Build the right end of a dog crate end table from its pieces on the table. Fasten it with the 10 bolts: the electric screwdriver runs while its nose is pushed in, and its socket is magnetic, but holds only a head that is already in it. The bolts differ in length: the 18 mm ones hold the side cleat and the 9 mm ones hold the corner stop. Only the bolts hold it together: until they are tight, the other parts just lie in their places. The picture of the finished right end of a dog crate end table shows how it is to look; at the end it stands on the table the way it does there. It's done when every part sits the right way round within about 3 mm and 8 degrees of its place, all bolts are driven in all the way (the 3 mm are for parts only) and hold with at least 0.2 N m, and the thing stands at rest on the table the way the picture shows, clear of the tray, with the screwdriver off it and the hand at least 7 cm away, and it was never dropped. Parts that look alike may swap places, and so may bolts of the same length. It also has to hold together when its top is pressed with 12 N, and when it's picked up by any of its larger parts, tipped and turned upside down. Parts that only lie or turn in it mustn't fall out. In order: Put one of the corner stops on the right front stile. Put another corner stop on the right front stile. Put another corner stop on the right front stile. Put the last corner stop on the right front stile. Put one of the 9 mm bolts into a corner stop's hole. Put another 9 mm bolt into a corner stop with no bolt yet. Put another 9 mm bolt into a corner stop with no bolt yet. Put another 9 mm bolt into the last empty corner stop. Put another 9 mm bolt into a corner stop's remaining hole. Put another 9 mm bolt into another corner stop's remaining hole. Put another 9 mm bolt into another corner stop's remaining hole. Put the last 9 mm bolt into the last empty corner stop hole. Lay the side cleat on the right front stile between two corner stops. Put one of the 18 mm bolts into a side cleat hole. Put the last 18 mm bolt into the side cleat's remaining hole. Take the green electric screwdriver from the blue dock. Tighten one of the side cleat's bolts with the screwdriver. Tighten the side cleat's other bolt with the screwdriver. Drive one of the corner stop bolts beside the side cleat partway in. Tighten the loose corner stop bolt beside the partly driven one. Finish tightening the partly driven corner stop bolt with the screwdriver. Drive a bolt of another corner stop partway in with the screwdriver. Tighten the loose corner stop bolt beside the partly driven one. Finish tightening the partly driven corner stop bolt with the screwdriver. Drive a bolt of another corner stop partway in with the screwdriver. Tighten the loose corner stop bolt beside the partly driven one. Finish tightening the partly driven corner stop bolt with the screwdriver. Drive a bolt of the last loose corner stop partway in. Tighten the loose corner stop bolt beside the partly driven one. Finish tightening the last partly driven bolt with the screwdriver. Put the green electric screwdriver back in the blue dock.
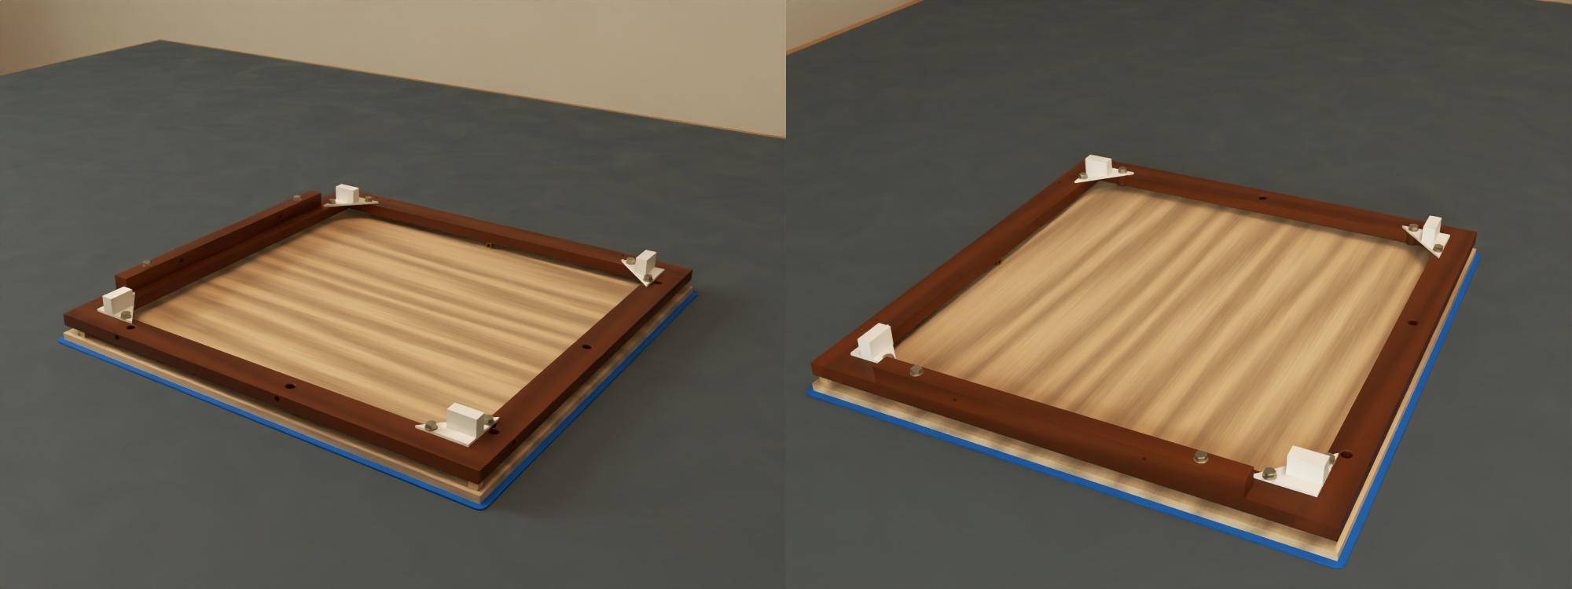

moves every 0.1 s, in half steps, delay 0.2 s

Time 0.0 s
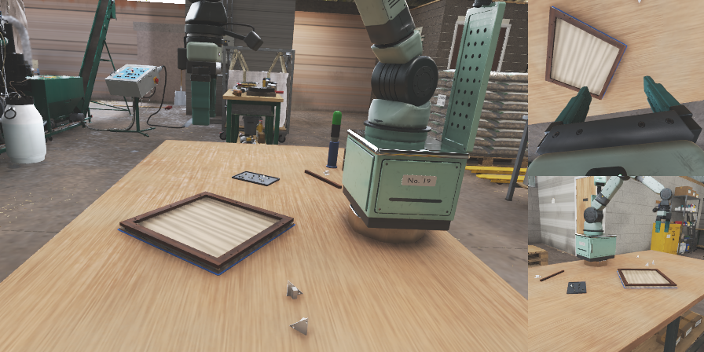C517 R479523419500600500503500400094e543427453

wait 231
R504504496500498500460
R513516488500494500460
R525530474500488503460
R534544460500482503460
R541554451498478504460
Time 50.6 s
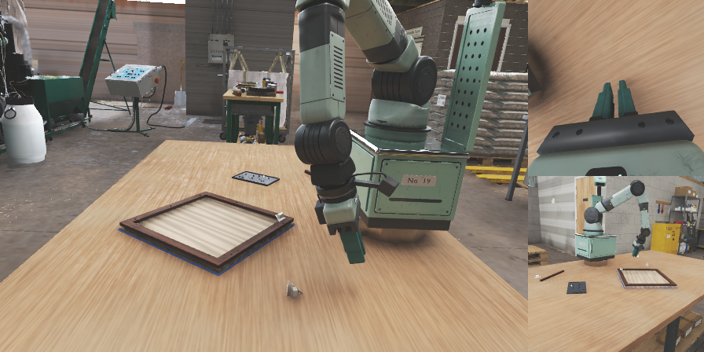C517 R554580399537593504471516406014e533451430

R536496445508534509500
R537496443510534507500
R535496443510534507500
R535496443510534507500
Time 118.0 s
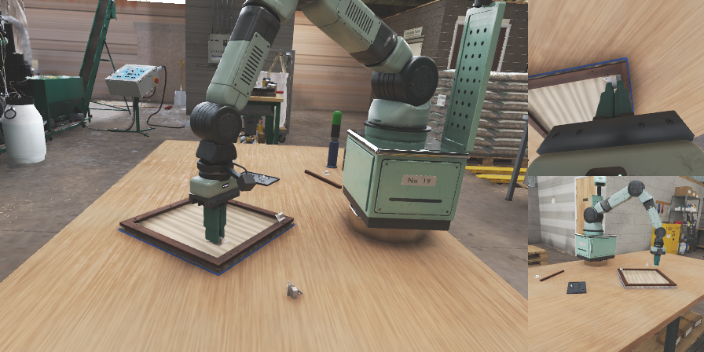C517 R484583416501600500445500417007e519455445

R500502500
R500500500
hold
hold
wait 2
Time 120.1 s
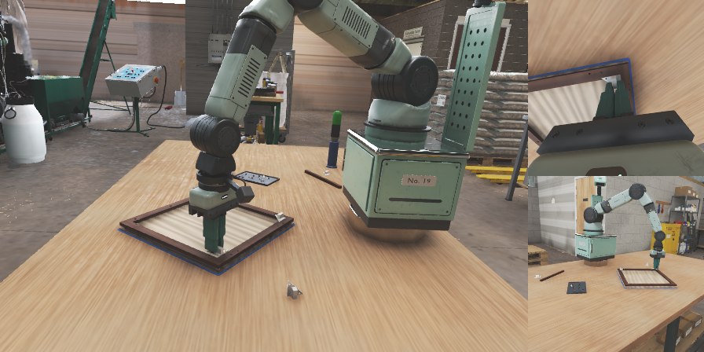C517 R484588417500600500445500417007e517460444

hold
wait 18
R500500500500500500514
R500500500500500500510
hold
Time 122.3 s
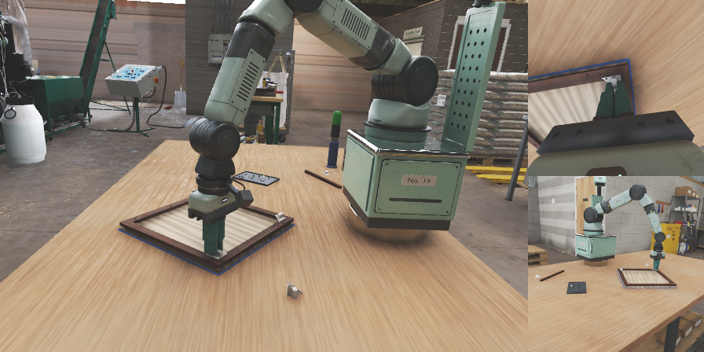C517 R484590416500600500445500417007e517461443

hold
R500494500
R500480500
R500468500
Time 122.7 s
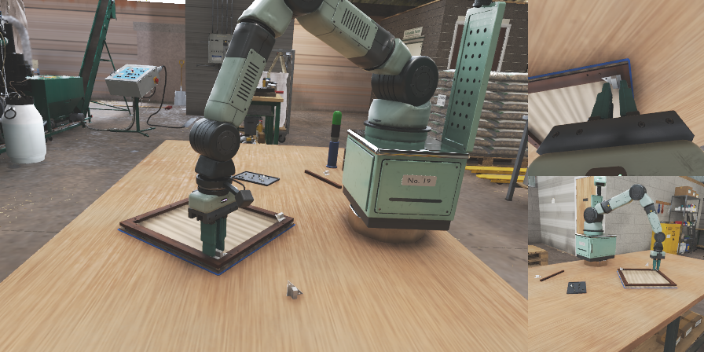C517 R484590416500600500445500417017e517461443

R500464500
R500468500
R500482500
hold
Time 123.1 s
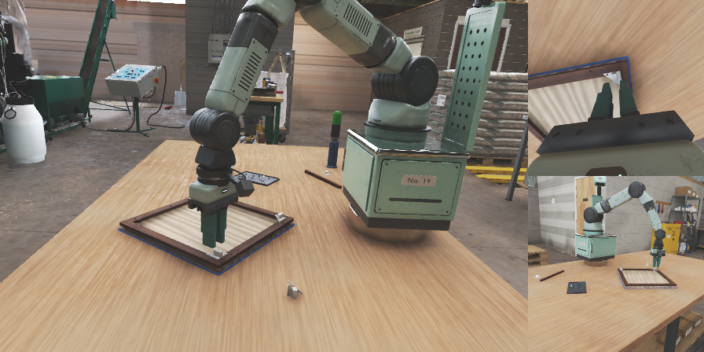C517 R484584416500600500445500417017e519457445

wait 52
R500500500500500500507
R507500496501504501500
R519498488501510501500
R533496480503516503500
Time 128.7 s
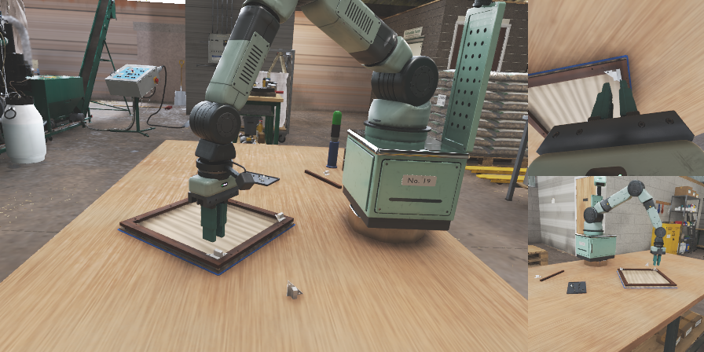C517 R484582416500600500445500417017e519455445

R545496475504524504500
R558496465504530504500
R564494463504532504500
R566492463504532504500e556484445
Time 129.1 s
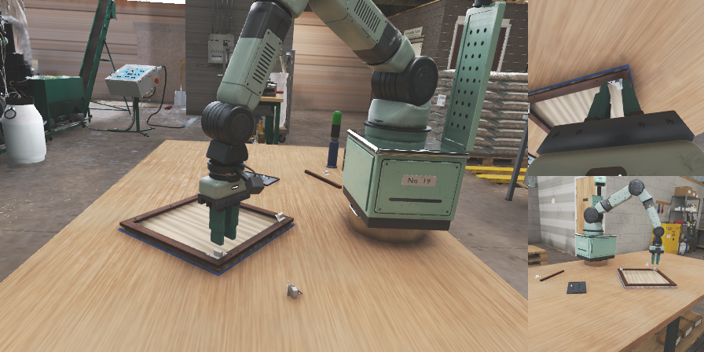C517 R489581413499600502437500422024e525453438

R566494463506532503500
R566496463507534504500
R566494463507534504500
R565494464506530503500
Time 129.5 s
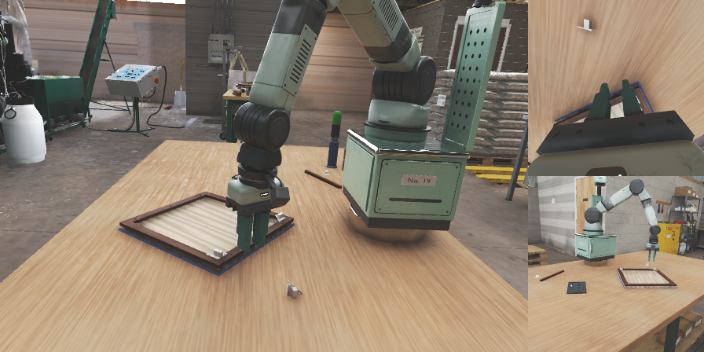C517 R503580406496600505420500439024e537449426

R558494468506528503500
R543496476504522502500
R533498483503516500500
R519500491
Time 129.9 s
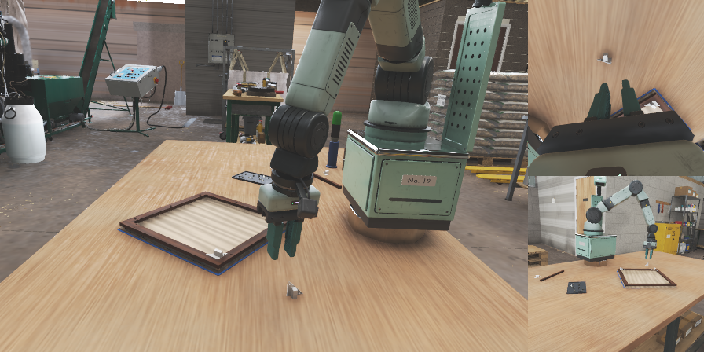C517 R519579397495599512407500463024e551448416

R509500497
R503500500500500500500
hold
hold
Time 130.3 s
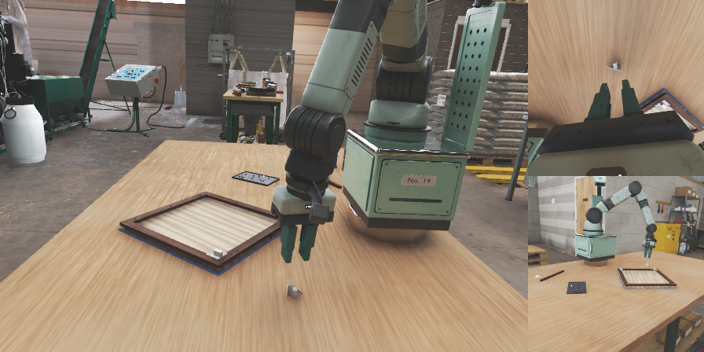C517 R523578395496599513405500470024e555449413

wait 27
R500504497507500502500
R499508493514500503500e518522475
R499514490522500506500
R500520489528500509500
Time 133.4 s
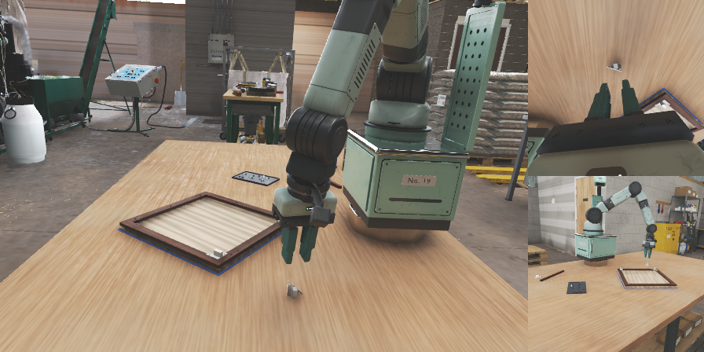C517 R524579394495598517405500470024e556449412

R503520486534500510500
R503518486535500511500
R502520485536500513500
R502520485535500511500
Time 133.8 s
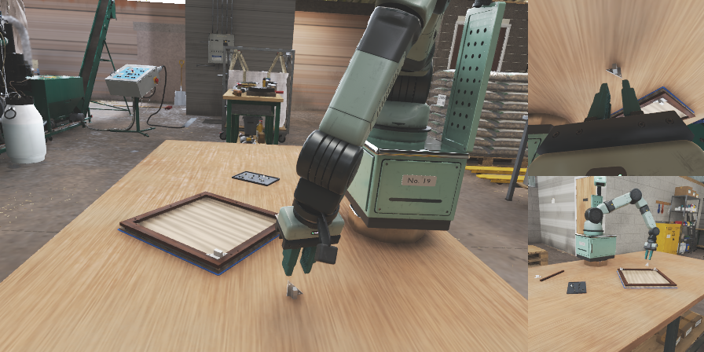C517 R524583391489592538405501470024e564460402

R502518485534500510500
R502516487532500511500
R502520493525498509500
R499522499515498505500
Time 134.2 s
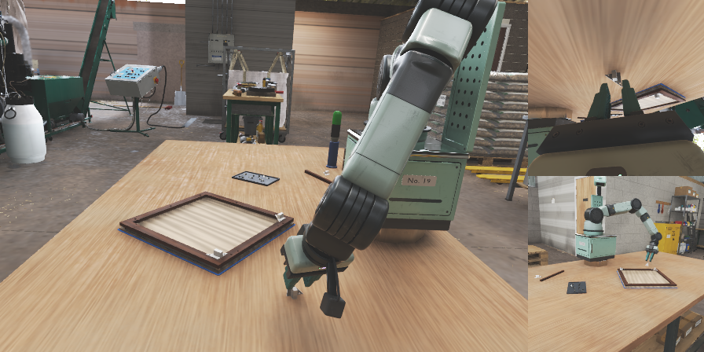C517 R524587388482578560405501470024e571477393

R497524506507500502500
R497528508
R498520507
R500508503
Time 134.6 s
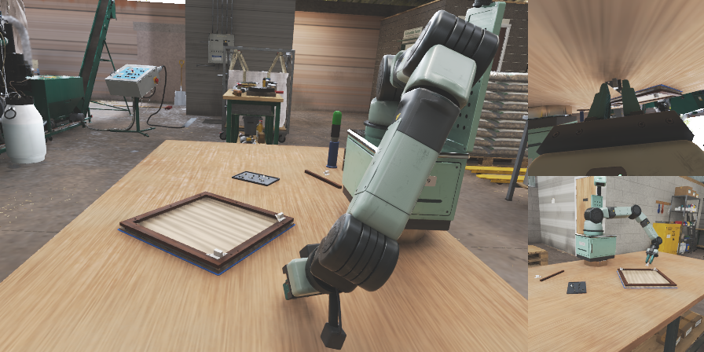C517 R524592388479571568405501470024e573489390

hold
R500500500500500500476
hold
hold
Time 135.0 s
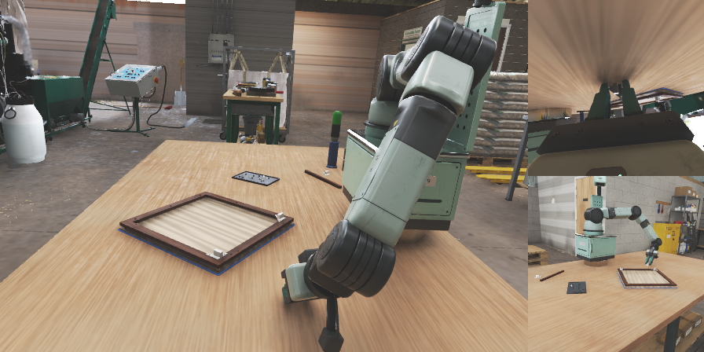C517 R524593389479571568405501470024e572491390

hold
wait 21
R500496500
R499478501
R499462501
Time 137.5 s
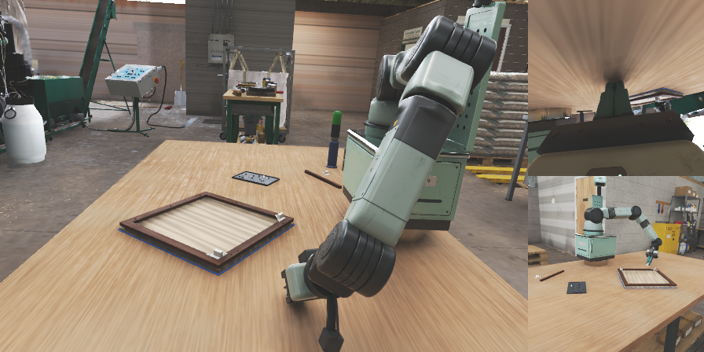C517 R524593389479571568405501470007e572491390

R497456503497502500500
R491458508496504498500
R478470518489506497500
R464482528482512495500
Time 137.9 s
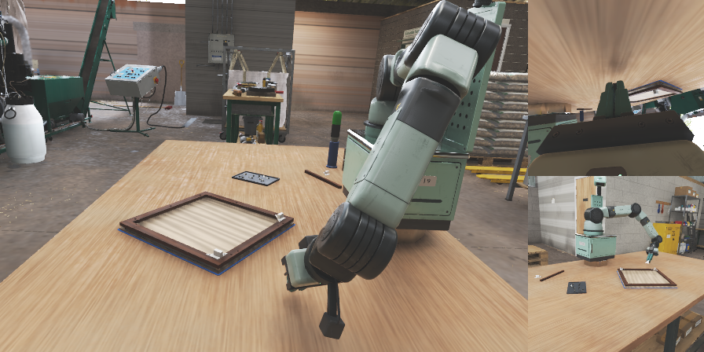C517 R524587389480571567404501470007e573485391

R452492537475516493500
R446498539469516493500
R441498542468518495500e425446548
R441498542469518496500
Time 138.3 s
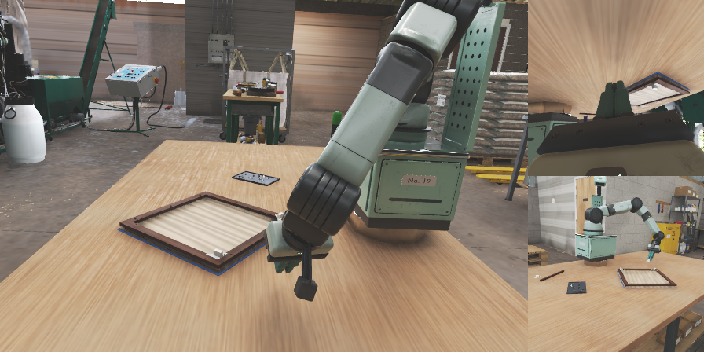C517 R516582395487580559402501478007e566474396

R438500545469518496500
R438500545468518497500
R439498543467518500500
R436496543467518500500
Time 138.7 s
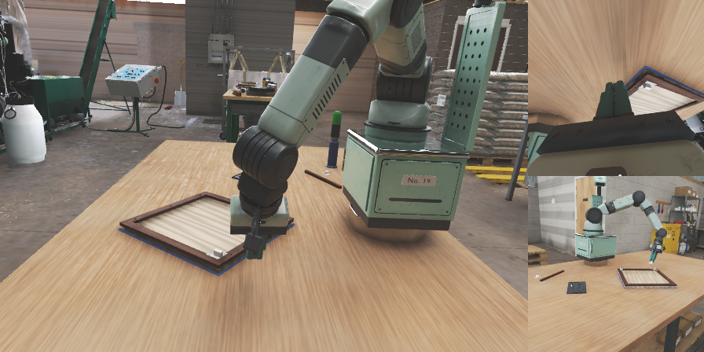C517 R503582404497592539400501491007e549464407

R438496542467518500500
R438494542469518502500
R436494543470518503500
R436494543469518505500
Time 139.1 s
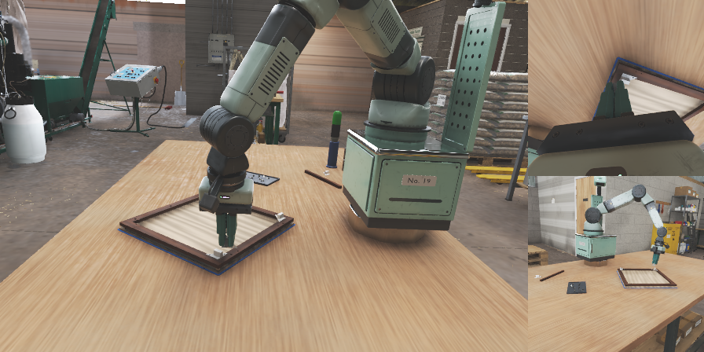C517 R490581413501599516400500505007e534458423

R438494542467516506500
R433492543467518506500
R433490543469518507500
R436492543470516509500
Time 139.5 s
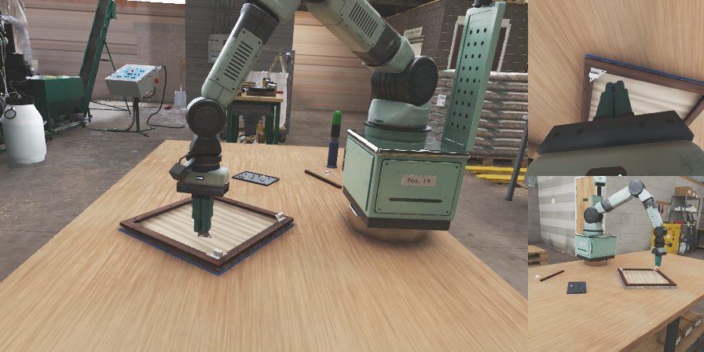C517 R476580423498600493402500518007e521455443

R433492543470518509500
R432492541470518509500
R432490544470518512500
R433490546470518515500
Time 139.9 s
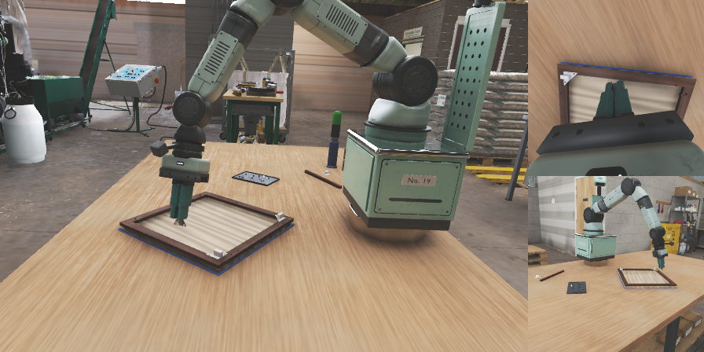C517 R461578432490595471405500531007e512457468

R433490546470518515500
R433490546471518513500e497556617
R435492544473518515500
R442500540475516515500
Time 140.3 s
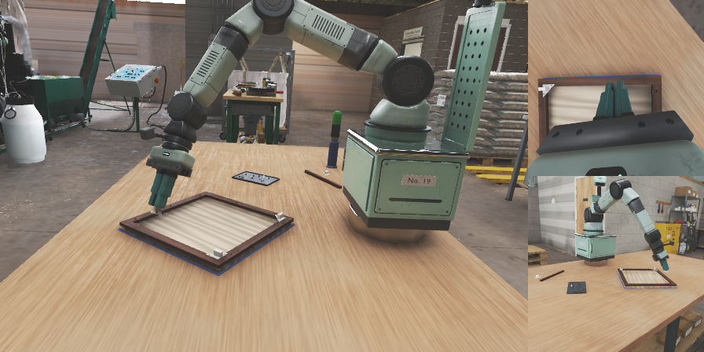C517 R446576442476585453410499544007e508464493

R458518528483510511500
R471534519488506508500
R484542507
R496540501499502501500
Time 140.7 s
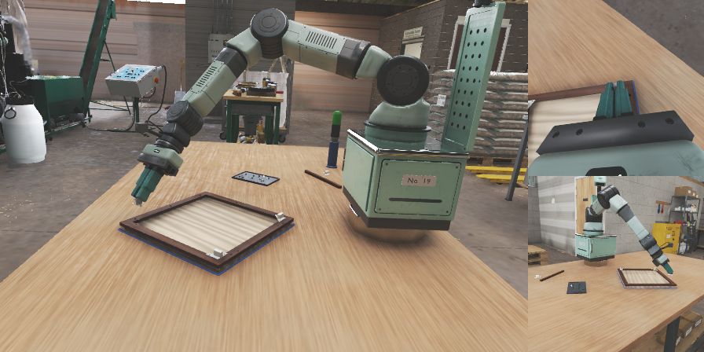C517 R435576450464574443415500553007e508478512

R501524499
hold
hold
hold
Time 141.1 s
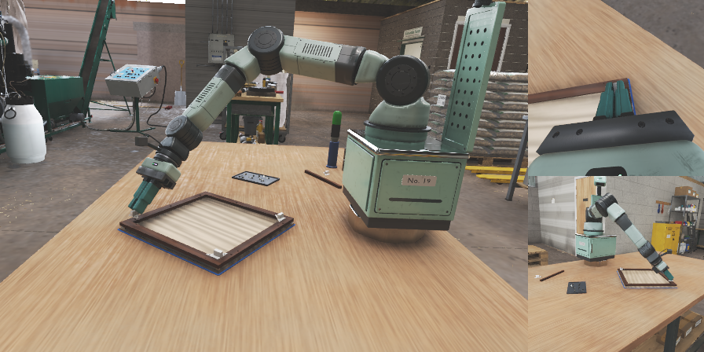C517 R432584451461571441417500555007e508487515

R500500500
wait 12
R500506500
R500516497
R500518497
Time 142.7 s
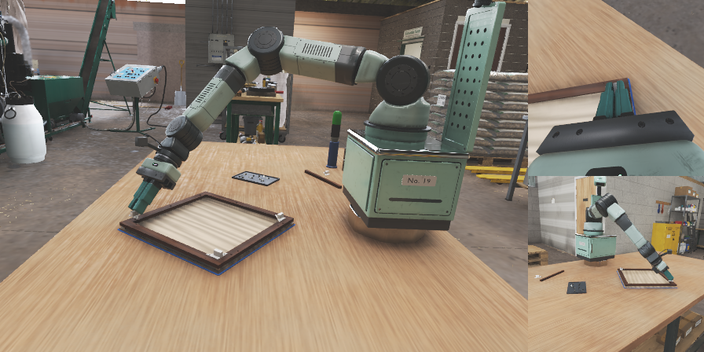C517 R432584451461571441417500555007e507487515

R499512499
R500506500
hold
hold
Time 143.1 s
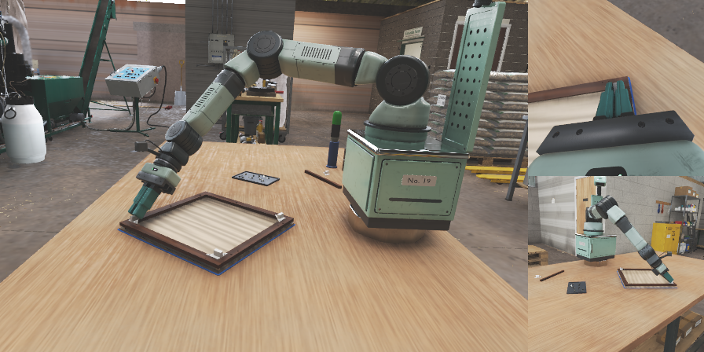C517 R432587451461571441417500555007e507490515

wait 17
R501500499
hold
R503500500
hold
R500500500
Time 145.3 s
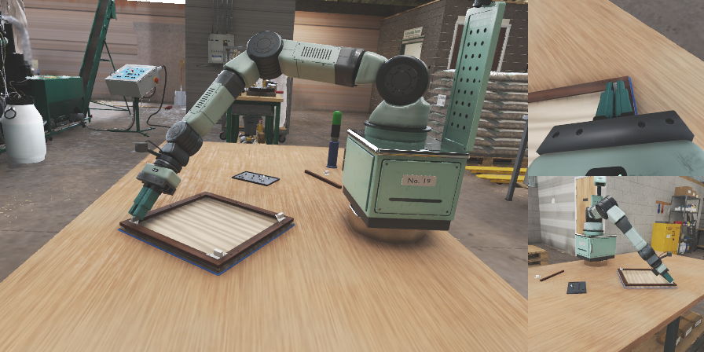C517 R432588450461571441417500555007e507490515

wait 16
R500500500500500500515
R500500500500500500511
hold
hold
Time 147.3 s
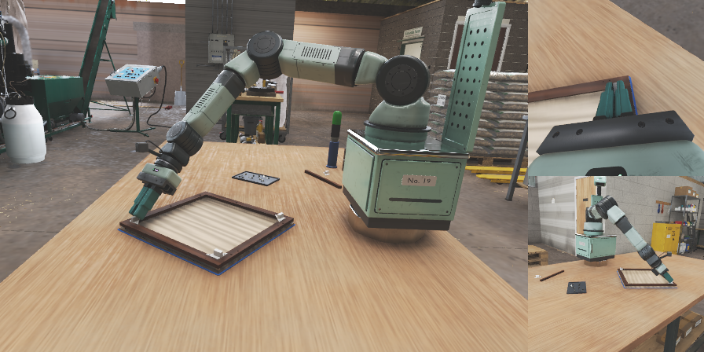C517 R432588450461571441417500555009e507490515

R501494501
R504482507
R505472512
R508470512
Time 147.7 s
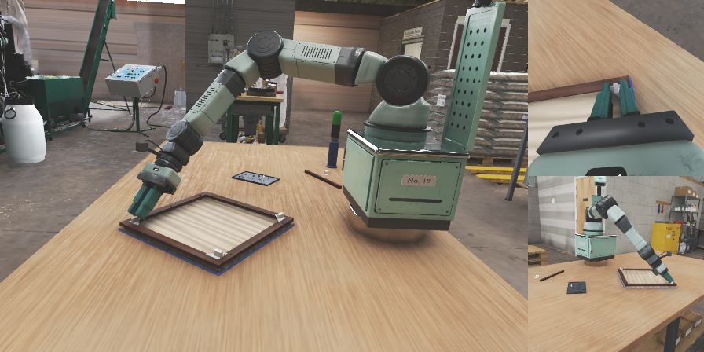C517 R433587451461571441417500555018e507490515

R507474507
R504486504
hold
hold
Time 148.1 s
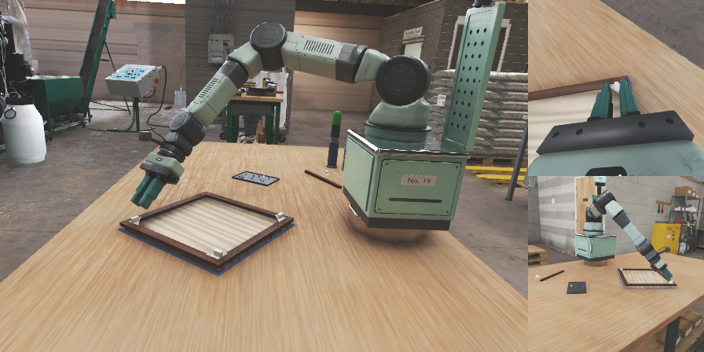C517 R434581453461571441417500555018e509484517

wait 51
R500500500500500500506
R510500510
R527500526503500497500
R546500547507502496500
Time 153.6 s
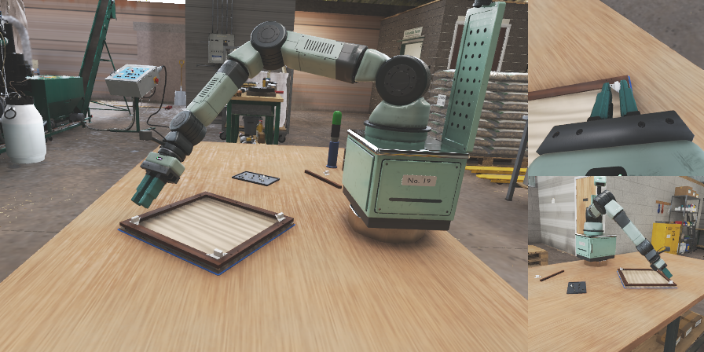C517 R434581453461571441417500555023e509483517

R564500563509502495500
R575500575510500493500
R577498576510500493500
R578498581510502493500
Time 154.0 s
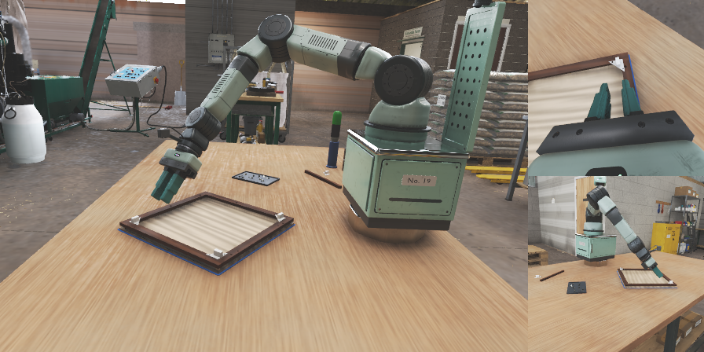C517 R446581465462575446417499556024e514478524

R578500581509502492500
R578502578510502490500
R579504576512500492500
R577502576512500492500
